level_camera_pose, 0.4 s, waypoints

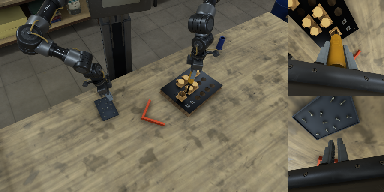R -160 980 721, 33 94 -7, -17 13 98, 9. L 268 813 754, 0 100 0, -12 0 -99, 30. Base. Camera 1047, 2 80 60, 100 -3 0
R460745430533594493483513598009 L567703439500600500488500401030 B500500500

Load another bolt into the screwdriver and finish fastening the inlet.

R452746428515599493526503597010 L567703439500600500488500401000
